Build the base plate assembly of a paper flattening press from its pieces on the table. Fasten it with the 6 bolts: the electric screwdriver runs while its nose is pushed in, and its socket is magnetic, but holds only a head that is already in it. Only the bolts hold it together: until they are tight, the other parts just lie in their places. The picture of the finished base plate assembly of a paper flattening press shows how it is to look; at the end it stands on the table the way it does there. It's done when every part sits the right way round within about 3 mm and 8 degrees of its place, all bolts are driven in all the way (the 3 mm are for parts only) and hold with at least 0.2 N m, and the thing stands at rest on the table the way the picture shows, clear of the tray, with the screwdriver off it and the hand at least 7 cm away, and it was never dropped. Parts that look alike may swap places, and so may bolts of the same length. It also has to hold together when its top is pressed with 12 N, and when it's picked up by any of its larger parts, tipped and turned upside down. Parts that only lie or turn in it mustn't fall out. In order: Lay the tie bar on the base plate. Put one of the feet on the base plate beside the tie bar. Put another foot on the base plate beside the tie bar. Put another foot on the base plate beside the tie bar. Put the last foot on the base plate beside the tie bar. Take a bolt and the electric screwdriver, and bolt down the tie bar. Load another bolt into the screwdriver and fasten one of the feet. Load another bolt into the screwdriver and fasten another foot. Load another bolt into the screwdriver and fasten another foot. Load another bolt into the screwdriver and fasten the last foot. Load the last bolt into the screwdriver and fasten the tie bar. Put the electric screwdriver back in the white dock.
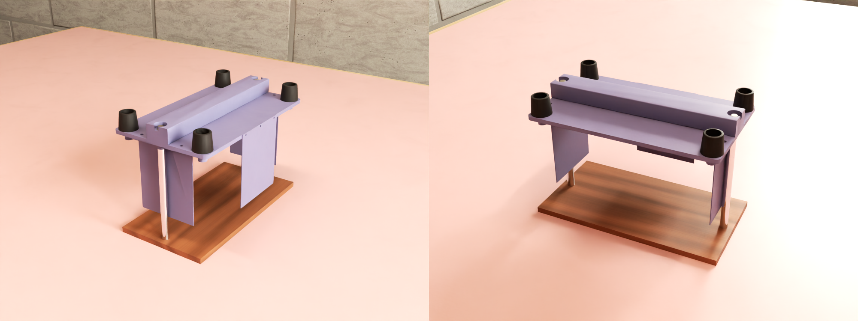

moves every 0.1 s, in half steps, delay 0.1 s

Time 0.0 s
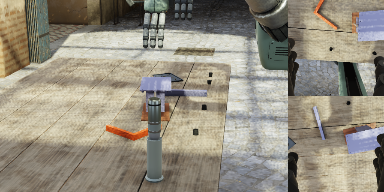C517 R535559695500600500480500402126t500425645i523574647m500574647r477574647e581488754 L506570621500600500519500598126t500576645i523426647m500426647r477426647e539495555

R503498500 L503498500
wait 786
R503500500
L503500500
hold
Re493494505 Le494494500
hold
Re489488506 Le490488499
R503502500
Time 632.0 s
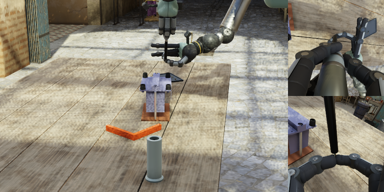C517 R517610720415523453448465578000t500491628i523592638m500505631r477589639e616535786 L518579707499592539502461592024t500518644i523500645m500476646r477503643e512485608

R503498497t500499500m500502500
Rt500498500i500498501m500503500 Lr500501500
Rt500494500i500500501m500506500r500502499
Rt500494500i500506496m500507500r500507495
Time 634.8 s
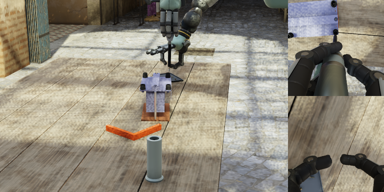C517 R521626760458587474424451457012t500484628i523603629m500514631r477602629e610517791 L520576686498600498519502598024t500518644i523500645m500476646r477503643e518472619

R492526564546440471500
R492524561540438469500
R495526553533442470500e397506467
R496530543527448474500
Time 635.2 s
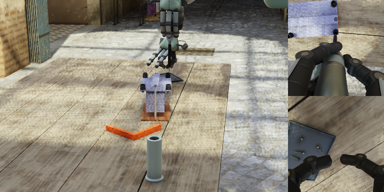C517 R520632775486598489447483417012t500484628i523603629m500514631r477602629e592519787 L520576686498600498519502598024t500518644i523500645m500476646r477503643e518472619

R496532531519462479500
R499534516511478485500
R502528504505490494500
R503520497
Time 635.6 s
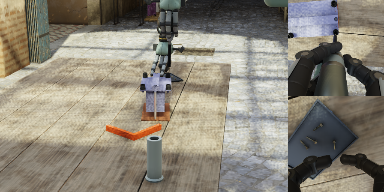C517 R519639780499600496463496407012t500484628i523603629m500514631r477602629e580522781 L520576686498600498519502598024t500518644i523500645m500476646r477503643e518471620

R504512496
hold
hold
hold
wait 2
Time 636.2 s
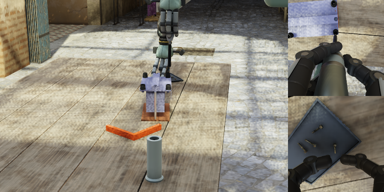C517 R519641780498600497463496407012t500484628i523603629m500514631r477602629e580523781 L520576686498600498519502598024t500518644i523500645m500476646r477503643e518471620

hold
hold
R501498499501500499500
hold
hold
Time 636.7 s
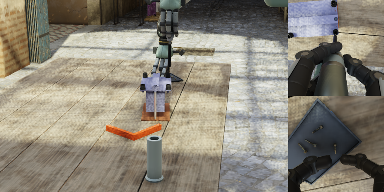C517 R519641780499600497463497407012t500484628i523603629m500514631r477602629e579523780 L520576686498600498519502598024t500518644i523500645m500476646r477503643e518471620

R503496497
hold
hold
hold
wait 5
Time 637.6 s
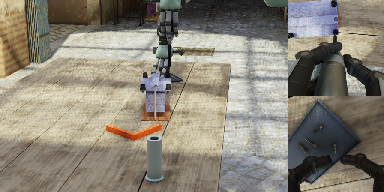C517 R519641780499600497463497407012t500485628i523603629m500514631r477602629e579523780 L520576686498600498519502598024t500518644i523500645m500476646r477503643e518471620

hold
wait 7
Rt500501501m500499500
R503500497t500501500i500499501m500497499r500500501
R503504497t500503499i500496503m500494497r500497503
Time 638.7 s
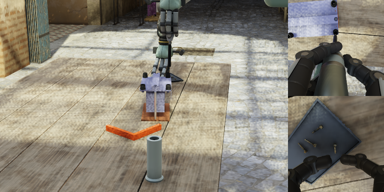C517 R519641780499600497463497407011t500485629i523603629m500514631r477602629e579523780 L520576686498600498519502598024t500518644i523500645m500476646r477503643e518471620

R503506497t500501500i500500499m500499500r500500501
R503508497i500501499m500501501
R504508496r500501499 Lm500526490
R504506496r500501499
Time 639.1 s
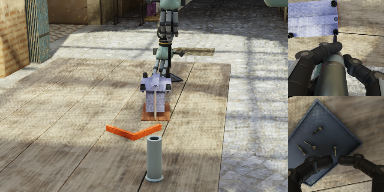C517 R520643779499600497463497407008t500486629i523602629m500512630r477601630e579524780 L520576686498600498519502598024t500518644i523500645m500476646r477503643e518471620

R503504497m500501500
R501504499
R504504498 Lr500501499
R504502498
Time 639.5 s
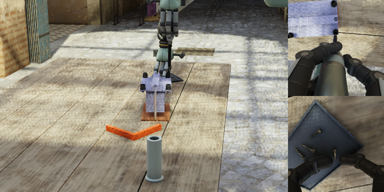C517 R520645779499600497463497407009t500486629i523603629m500513631r477601631e579525779 L520576686498600498519502598024t500518644i523500645m500476646r477503643e518471620

R504502498
hold
R503500497
R503500497
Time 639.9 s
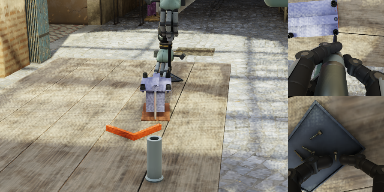C517 R520645779499600497463497407009t500486629i523603629m500513631r477601631e579525779 L520576686498600498519502598024t500518644i523500645m500476646r477503643e518471620

R503500497
R501500499
R500500497
R500500497
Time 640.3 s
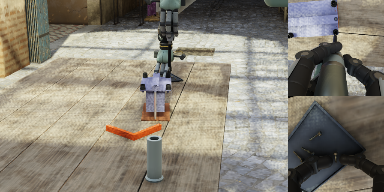C517 R520646779499600497463497407009t500486629i523603629m500513631r477601631e578526779 L520576686498600498519502598024t500518644i523500645m500476646r477503643e518471620

R501496499
Rt500499501
hold
hold
R503498497
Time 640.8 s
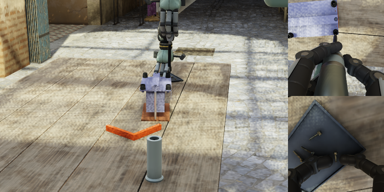C517 R520646779499600497463497407009t500486629i523603629m500513630r477601631e578526779 L520576686498600498519502598024t500518644i523500645m500476646r477503643e518471620

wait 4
Rt500499500
Rt500502500m500498500
Rt500505500m500495500
hold
Rt500504500m500495500
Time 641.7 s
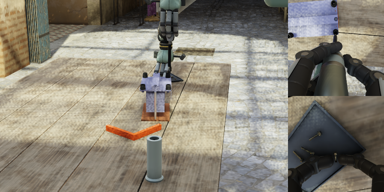C517 R520646779499600497463497407002t500489629i523603629m500509631r477601631e578526779 L520576686498600498519502598024t500518644i523500645m500476646r477503643e518471620

Rt500504500m500495500 Lr500500501
Rt500504500
Rt500499500m500499500
Rt500501498i500498502m500496497r500500499 Lr500501499
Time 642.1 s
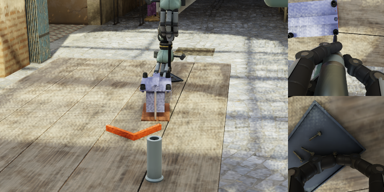C517 R520646779499600497463497407000t500492629i523603629m500506631r477601631e579526779 L520576686498600498519502598024t500518644i523500645m500476646r477503644e518471620

Ri500494505m500495496r500498502
Rt500503498i500494505m500495497r500497503
Ri500494505m500494497r500496503
Rt500504498i500494505r500495503
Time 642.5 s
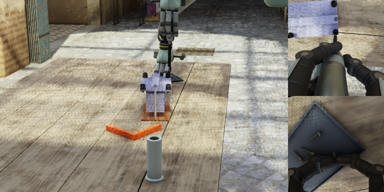C517 R520646779499600497463497407000t500491628i523597634m500506630r477597634e578526779 L520576686498600498519502598024t500518644i523500645m500476646r477503643e518471620

Ri500493505m500493496r500495504
Rt500505498i500493505r500493504
Rr500493504
Ri500494504m500493496r500494504
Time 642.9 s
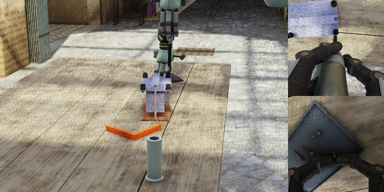C517 R520646779499600497463497407000t500491629i523591638m500505630r477590638e578526779 L520576686498600499519502598024t500518644i523500645m500476646r477503643e518471620

Rr500493504
Rt500504497
Rr500493504
Rr500493504
hold
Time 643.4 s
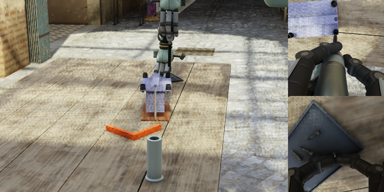C517 R520646779499600496464496407000t500492629i523590639m500505630r477588640e579526779 L520576686498600499519502598024t500518644i523500645m500476646r477503643e518471620

Rr500493504
Rt500503498m500494497
Ri500499501m500495498r500495502
Ri500500499r500497501
Ri500502498r500499501
Ri500504497r500500501
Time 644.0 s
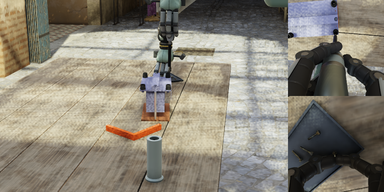C517 R520646779499600496464496407000t500492629i523590640m500505631r477588640e579526779 L520576686498600498519502598024t500518644i523500645m500476646r477503643e518472620

hold
Rr500499500
Rr500501499
hold
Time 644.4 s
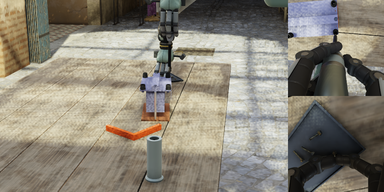C517 R520646779499600496463496407000t500492629i523592638m500505631r477589639e579526779 L520576686498600498519502598024t500518644i523500645m500476646r477503643e518471620

Ri500503498r500499501
hold
hold
Rr500499500
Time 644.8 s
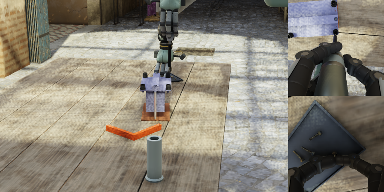C517 R520646779499600497463496407000t500492629i523594637m500505631r477590639e579526779 L520576686498600498519502598024t500518644i523500645m500476646r477503643e518471620

hold
hold
Rr500499501
Lr500499500
hold
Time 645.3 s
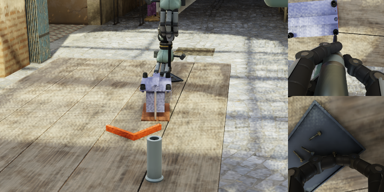C517 R520646779499600497463497407000t500492629i523594636m500505631r477590639e579526779 L520576686498600498519502598024t500518644i523500645m500476646r477502643e518471620

hold
Lr500501500
hold
hold
Li500501499
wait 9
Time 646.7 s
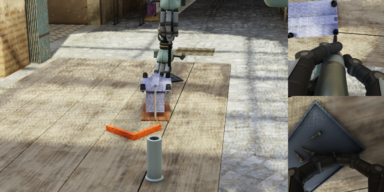C517 R520646779499600497463496407000t500492629i523594636m500505631r477590639e579526779 L520576686498600498519502598024t500518644i523501644m500476646r477503643e518471620

hold
hold
Li500500501
hold
hold
Li500501499
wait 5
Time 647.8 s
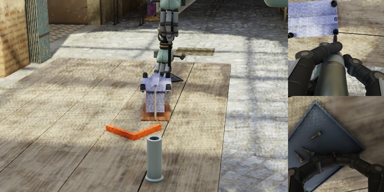C517 R520646779499600497463496407000t500492629i523594636m500505631r477590639e579526779 L520576686498600498519502598024t500518644i523501645m500476646r477503643e518471620

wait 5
Rm500496497
hold
hold
hold
hold
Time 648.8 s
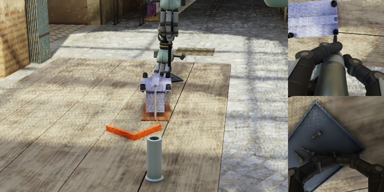C517 R520646779499600497463496407000t500492628i523594636m500505630r477590639e579526779 L520576686498600498519502598024t500518644i523501645m500476646r477503643e518471620

hold
Li500499500
hold
hold
Li500501500
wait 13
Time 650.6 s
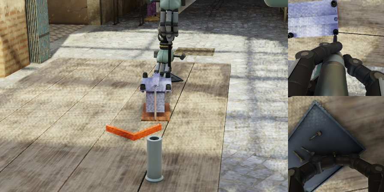C517 R520646779499600497463496407000t500492628i523594636m500505630r477590639e579526779 L520576686498600498519502598024t500518644i523501645m500476646r477503643e518471620

hold
hold
hold
hold
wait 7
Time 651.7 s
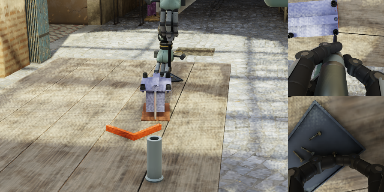C517 R520646779499600497463496407000t500492628i523594636m500505630r477590639e579526779 L520576686498600498519502598024t500518644i523501645m500476646r477503643e518471620

hold
hold
hold
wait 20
L500500497
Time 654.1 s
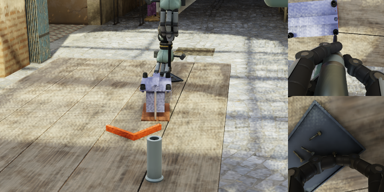C517 R520646779499600497463496407000t500492628i523594636m500505630r477590639e579526779 L520576686498600498519502598024t500518644i523501645m500476646r477503643e518471620

L496504499
L496506499
L500506497
L500508497r500501499
